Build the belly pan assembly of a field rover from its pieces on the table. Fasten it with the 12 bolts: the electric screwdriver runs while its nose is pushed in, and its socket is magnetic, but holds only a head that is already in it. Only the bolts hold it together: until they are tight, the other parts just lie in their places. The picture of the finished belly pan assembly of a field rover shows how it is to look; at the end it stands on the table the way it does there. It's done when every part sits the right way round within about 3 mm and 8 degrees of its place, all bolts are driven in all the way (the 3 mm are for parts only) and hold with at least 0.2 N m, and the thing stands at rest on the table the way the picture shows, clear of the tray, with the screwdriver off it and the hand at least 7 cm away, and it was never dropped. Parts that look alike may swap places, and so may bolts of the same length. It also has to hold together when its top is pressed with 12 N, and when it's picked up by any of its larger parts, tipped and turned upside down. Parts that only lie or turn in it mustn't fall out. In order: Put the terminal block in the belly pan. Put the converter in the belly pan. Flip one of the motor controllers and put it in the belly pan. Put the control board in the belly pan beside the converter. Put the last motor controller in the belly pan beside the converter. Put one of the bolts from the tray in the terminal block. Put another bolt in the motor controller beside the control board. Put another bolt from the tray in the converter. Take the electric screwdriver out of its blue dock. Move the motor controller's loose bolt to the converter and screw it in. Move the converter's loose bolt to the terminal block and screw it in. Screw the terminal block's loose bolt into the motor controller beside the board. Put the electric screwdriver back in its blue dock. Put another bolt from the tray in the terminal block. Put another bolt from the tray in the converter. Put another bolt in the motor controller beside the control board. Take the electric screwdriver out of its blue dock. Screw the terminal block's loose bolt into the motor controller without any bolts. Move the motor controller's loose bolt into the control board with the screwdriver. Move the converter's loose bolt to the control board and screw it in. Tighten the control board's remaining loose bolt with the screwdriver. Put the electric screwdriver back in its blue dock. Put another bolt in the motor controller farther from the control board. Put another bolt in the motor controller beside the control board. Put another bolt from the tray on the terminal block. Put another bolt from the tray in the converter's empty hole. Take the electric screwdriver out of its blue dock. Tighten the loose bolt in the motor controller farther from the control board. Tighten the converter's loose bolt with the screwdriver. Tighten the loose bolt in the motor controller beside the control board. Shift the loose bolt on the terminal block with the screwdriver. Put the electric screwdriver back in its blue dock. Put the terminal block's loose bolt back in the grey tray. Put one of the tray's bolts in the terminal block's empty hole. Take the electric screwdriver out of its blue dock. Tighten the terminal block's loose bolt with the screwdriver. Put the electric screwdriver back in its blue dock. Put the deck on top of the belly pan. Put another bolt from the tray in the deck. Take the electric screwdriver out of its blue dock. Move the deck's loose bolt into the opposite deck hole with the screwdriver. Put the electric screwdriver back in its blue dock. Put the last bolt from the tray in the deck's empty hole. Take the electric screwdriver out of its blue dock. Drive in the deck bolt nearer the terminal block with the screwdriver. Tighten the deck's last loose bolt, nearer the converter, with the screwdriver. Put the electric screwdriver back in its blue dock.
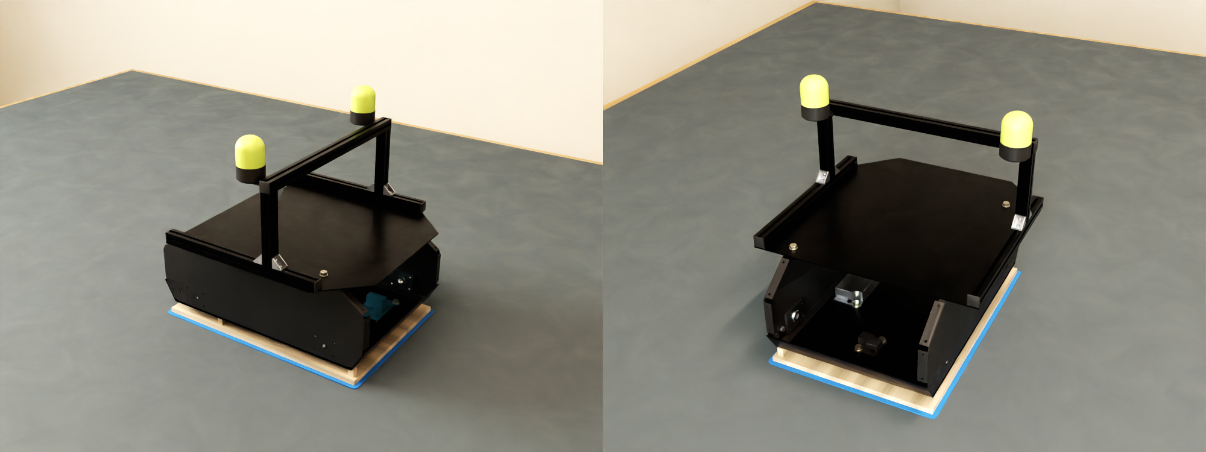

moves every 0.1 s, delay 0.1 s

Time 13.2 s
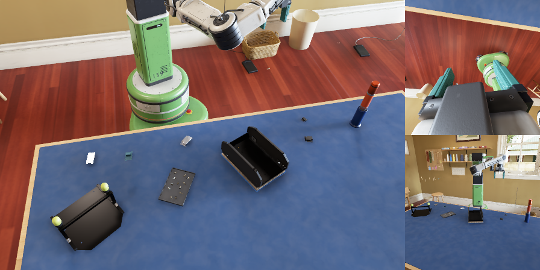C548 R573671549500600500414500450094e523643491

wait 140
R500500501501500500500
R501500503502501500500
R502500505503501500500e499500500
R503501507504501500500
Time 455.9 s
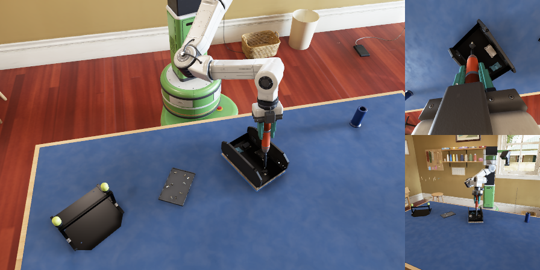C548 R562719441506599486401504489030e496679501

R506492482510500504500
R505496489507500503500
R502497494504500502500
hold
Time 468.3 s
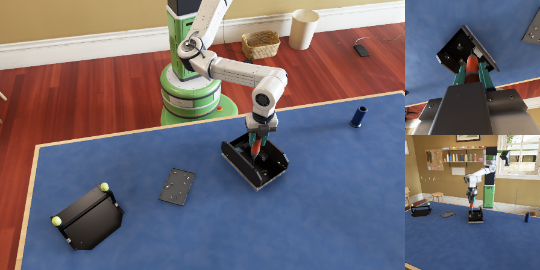C548 R551719435499600501401499490030e495671498

R499503502
R500502500
R500501500
R499500500
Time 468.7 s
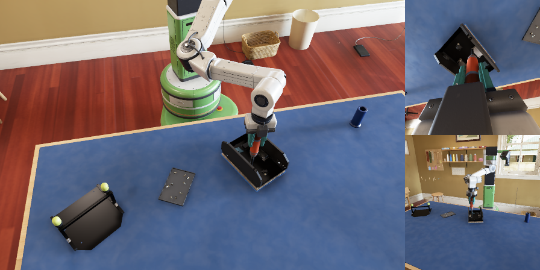C548 R551720436499600501401499490030e494672499

R499500501
R499500500
R500500500
R500500500
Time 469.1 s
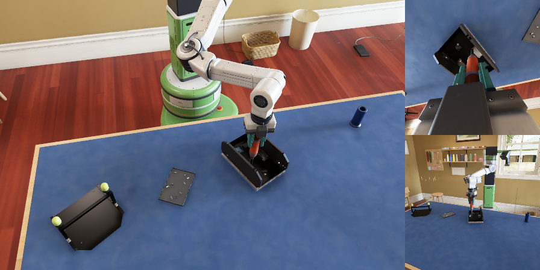C548 R550721436499600501401499490030e494673499

hold
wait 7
R500499501
R500500501
R499501500
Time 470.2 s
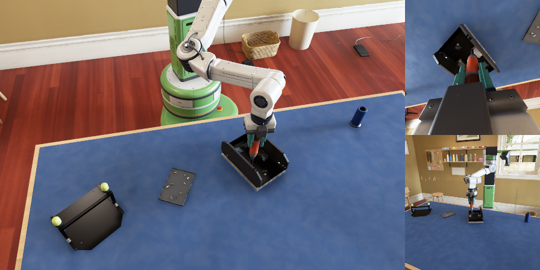C548 R550721436499600501401499490030e494673499

hold
R500500500
hold
hold
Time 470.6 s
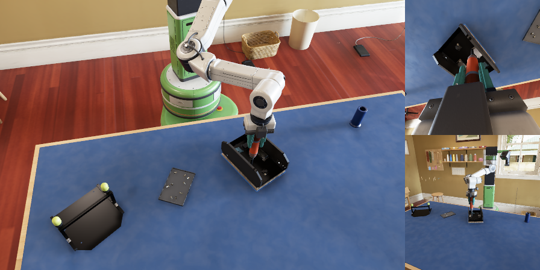C548 R550722436499600501401499490030e494673499

R500501500
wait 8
R500500500
R500499500
hold
R500498501
hold
hold
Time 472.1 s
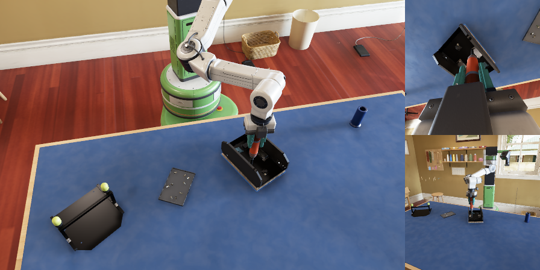C548 R550722436499600502401499490030e494673499

R500499500
R500500500
hold
R500501500
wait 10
R500500501
hold
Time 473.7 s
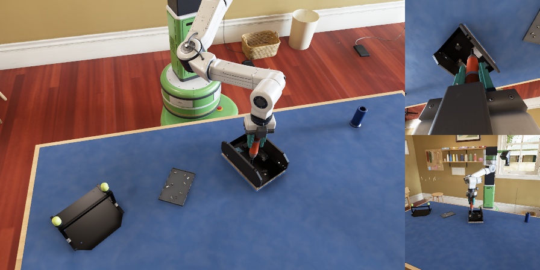C548 R550722436499600502401499490030e494673499

hold
R500500500
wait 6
R500499500
R500498499e499496500
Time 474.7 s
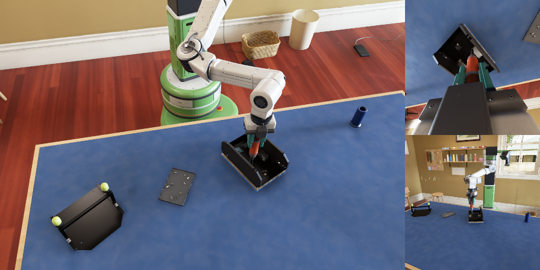C548 R550722436499600501401499490030e494673499

R500498500
hold
hold
R500499501
hold
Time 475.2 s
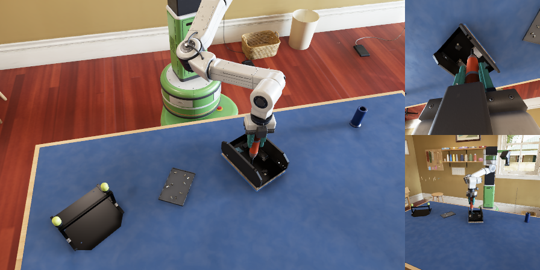C548 R550722436499600501401499490030e494672499

hold
R500500500
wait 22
R500498500
hold
R499497500
R499498500
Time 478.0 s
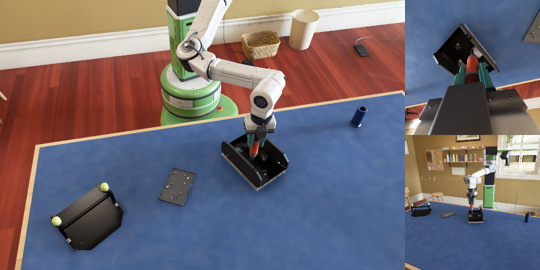C548 R550722436499600501401499490030e494672499

hold
R499500500
hold
R499500501
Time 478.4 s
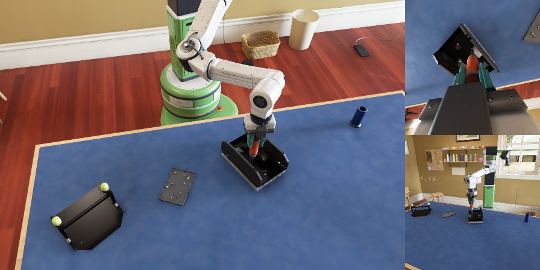C548 R550722436499600501401499490030e494673499

hold
R500501501
hold
hold
hold
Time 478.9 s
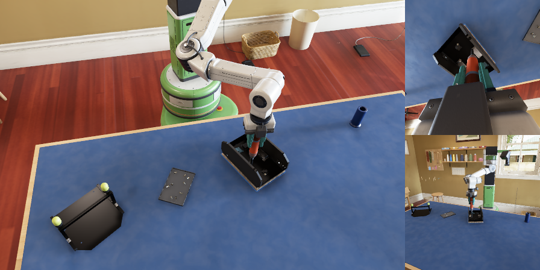C548 R550722436499600501401499490030e494673500

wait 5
R500500500
R500499499
R500498500
hold
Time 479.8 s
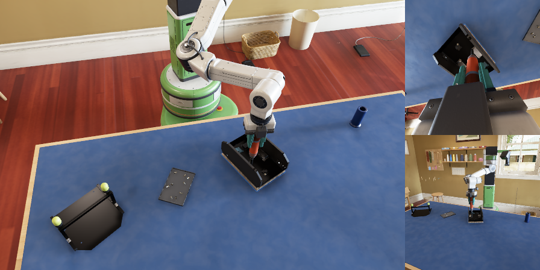C548 R550722436499600502401499490030e494673499

R499498501
R499499501
hold
R500500500
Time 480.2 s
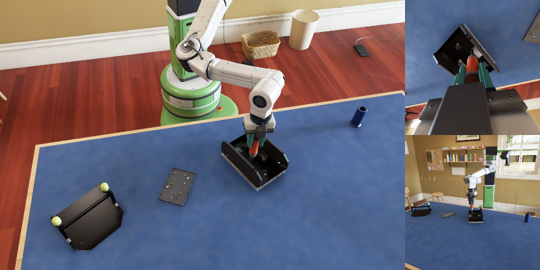C548 R550722436500600501401500490030e493673500

hold
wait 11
R500499500
R500498499
hold
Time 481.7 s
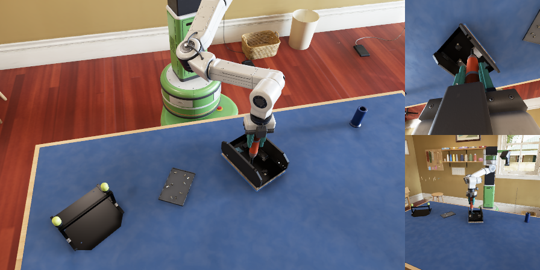C548 R550722436499600501401499490030e494673499

R500498500
hold
R500499500
R500500500
hold
R500500500
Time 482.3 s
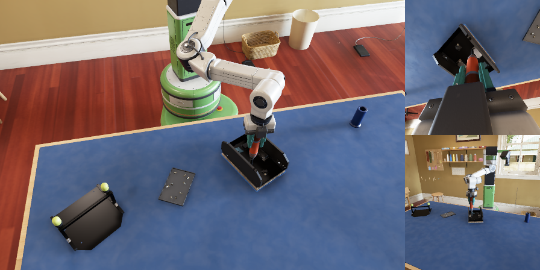C548 R550722436499600501401499490030e494673499

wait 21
R499498500
hold
R499497501
R499498501
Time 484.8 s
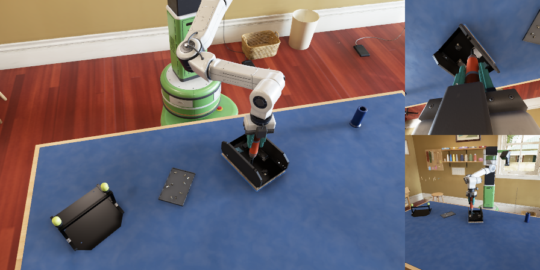C548 R550722436499600501401499490030e494673499

R499499501
hold
R500500500
hold
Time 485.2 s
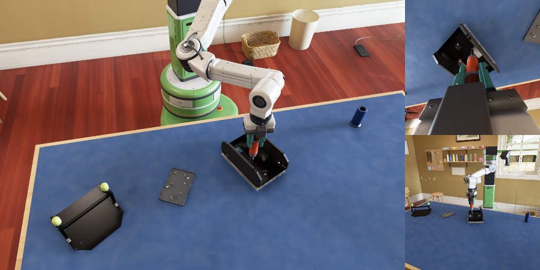C548 R550722436500600501401500490030e494673500

R500500500
hold
hold
hold
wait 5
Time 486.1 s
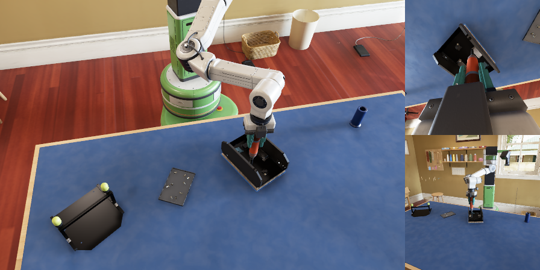C548 R550722436499600501401500490030e494673499

R499501500
hold
R500500500
R500498500
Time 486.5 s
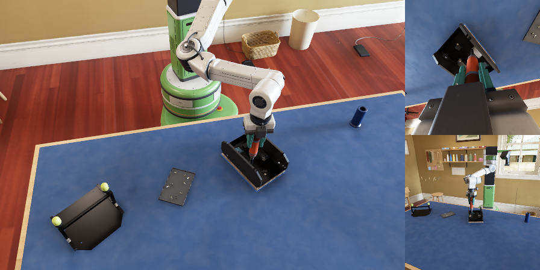C548 R550722436500600502401500490030e494673499

R501498500
R501498500
R501499500
hold
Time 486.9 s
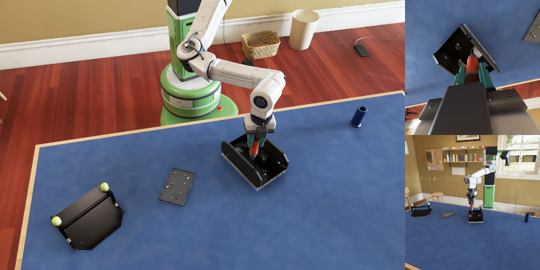C548 R550722436499600501401499490030e494673499

R500499501
R500500501
hold
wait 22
R500501500
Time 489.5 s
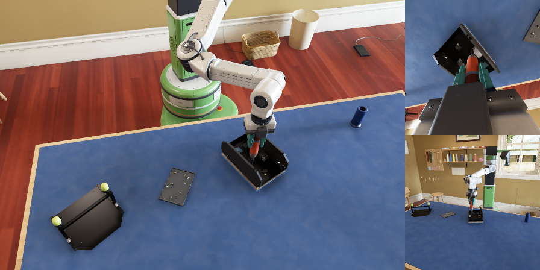C548 R550722436499600501401499490030e494673499

R500502500
R500503501
hold
hold
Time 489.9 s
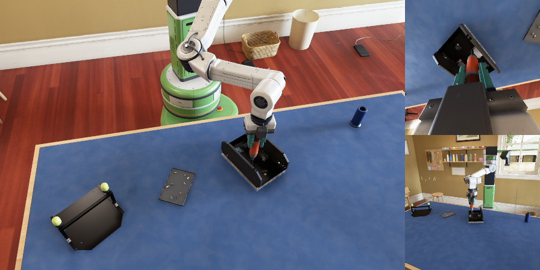C548 R550722436499600501401499490030e494673499

R500502500
R500503500
hold
hold
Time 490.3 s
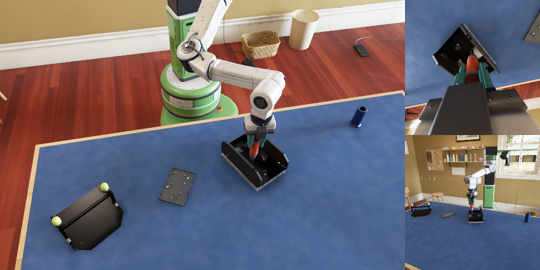C548 R550722436499600501401499490030e494673499

hold
hold
hold
hold
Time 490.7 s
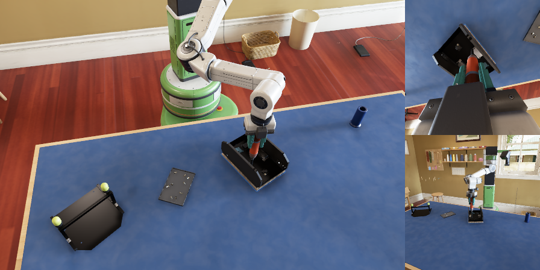C548 R550722436499600501401499490030e494673499

hold
R500503501
hold
hold
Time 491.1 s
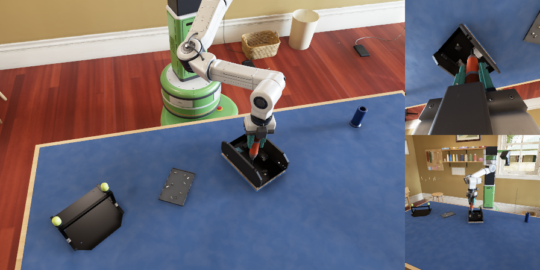C548 R550723436499600501401499490030e494674499

hold
hold
hold
R500503501
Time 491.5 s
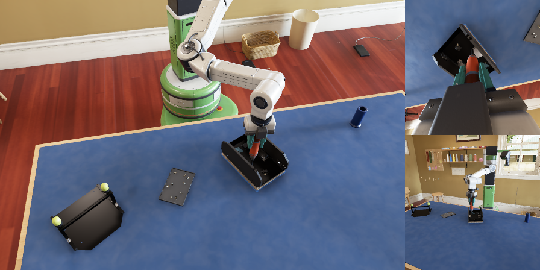C548 R550723436499600501401499490030e494674499

hold
hold
hold
hold
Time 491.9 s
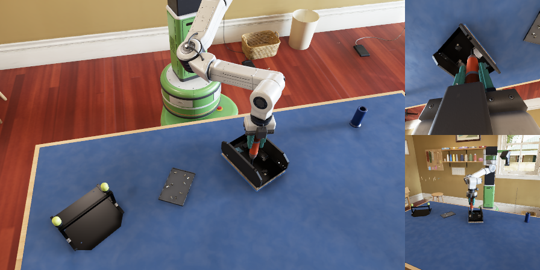C548 R550723436499600501401499490030e494674500

R500503500
hold
R501503501
hold
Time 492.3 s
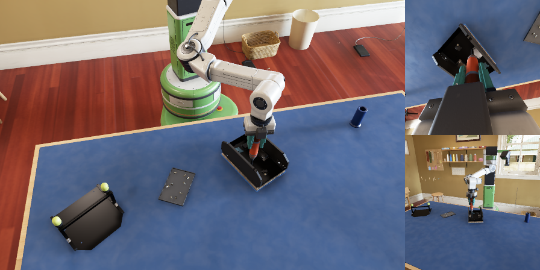C548 R550723436499600501401499490030e494674499

hold
hold
hold
hold
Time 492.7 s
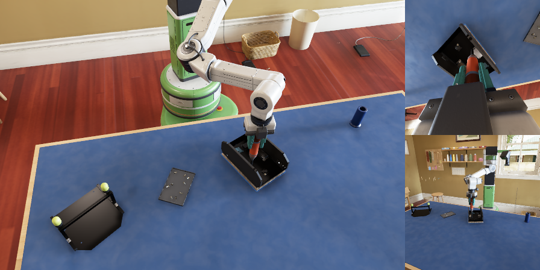C548 R550723436499600501401499490030e494674499

hold
Re560579521
hold
hold
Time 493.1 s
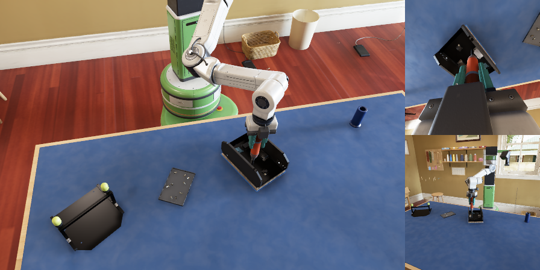C548 R553722435499600500401499487030e499679500

hold
hold
hold
hold
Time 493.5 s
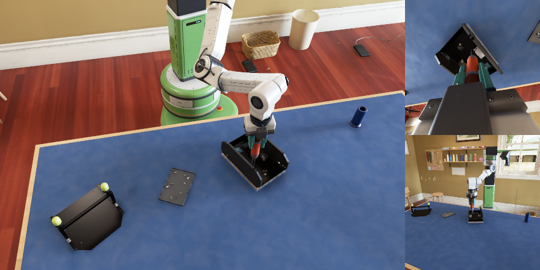C548 R551723436502600501401502490030e509694505

hold
hold
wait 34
R496499500
R496493500e495491496
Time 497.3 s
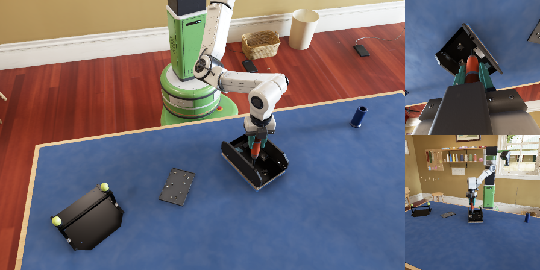C548 R551723436502600501401502490030e509694505

R496486500e490484493
R497477501500500503500e488478491
R507472504500498501500e489476490
R522469511500495500500e492474488
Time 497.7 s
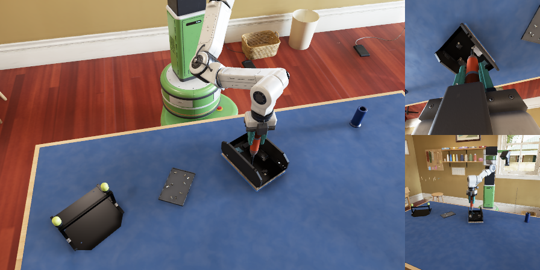C548 R551717436499600502401499490030e506688503

R533468517500493500500e497473487
R537469520500492500500e499468486
R540471520500491499500e500461485
R541472521500490499500e503456484
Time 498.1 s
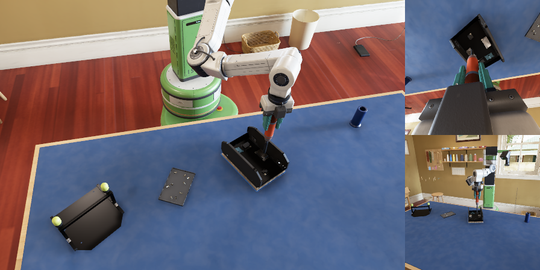C548 R564704444499600501402499479030e504677497

R542475522500490499500e507454485
R543480522501490500500e512454487
R544485522501490500500e517454488
R545488522500490499500e522456490
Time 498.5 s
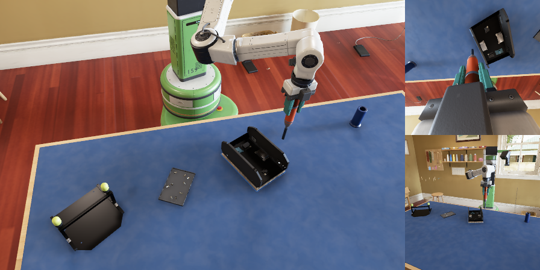C548 R582695453498600502406499465030e507658491

R546490523500490499500e528471493
R548491524500490499500
R548496525500489499500e537495496
R546497524500489500500
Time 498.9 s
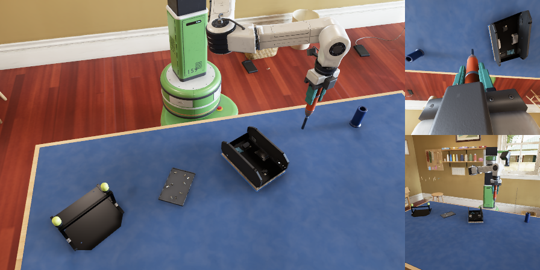C548 R602692463499600501413500452030e519645488

R545498523500490500500
R547498523500490499500e541498502
R547499524500490499500
R545499525500489500500
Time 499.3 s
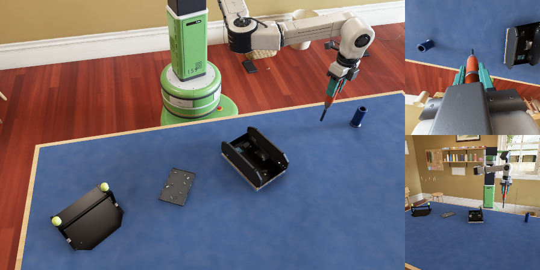C548 R622692473499600501421500438030e536645487

R544500525500490500500e541497508
R545496524500490499500
R545497524500490499500
R546500523500489500500
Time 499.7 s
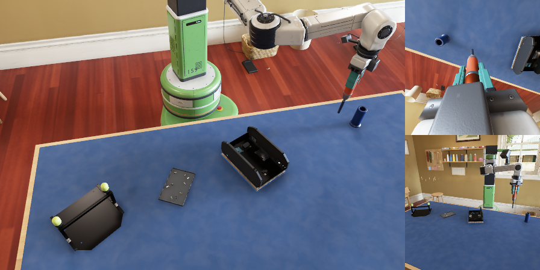C548 R641692484499600502432500427030e554643491

R546498523499489500500e546495519
R546497524499490500500
R545499524500490499500
R543505523500490499500
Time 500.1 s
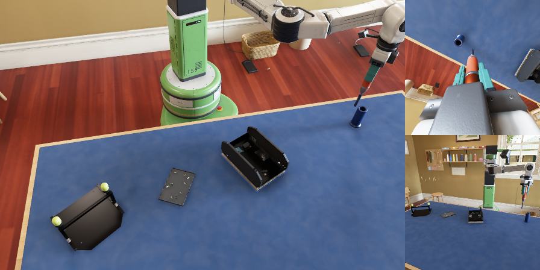C548 R661692494498600501444500417030e574642499

R532512518500493499500
R518519510500496500500
R506517503
R501509501
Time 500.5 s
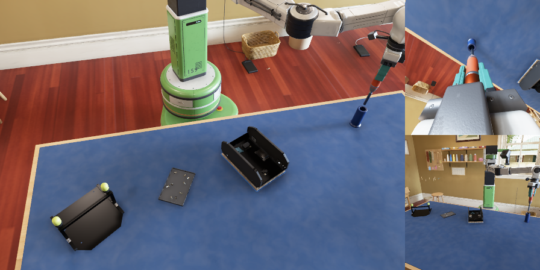C548 R672698500498600501452500413030e588644509

hold
hold
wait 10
R500500500
R499508500499500499500
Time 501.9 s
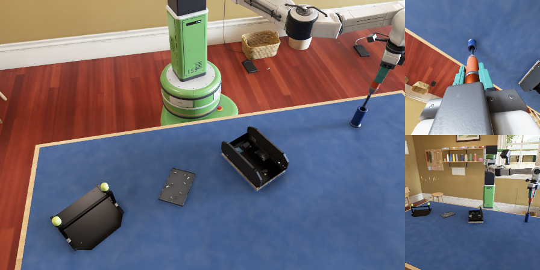C548 R673700500498600501452500413030e588646509

R499519500
R498529500
R499533501
R499530501
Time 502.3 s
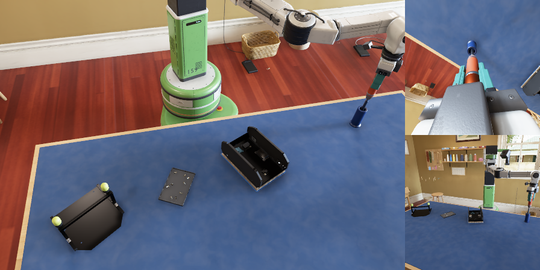C548 R672709500499600500452500412030e587650509

R500525500e499511502
R499519500
R499512500
R500509500
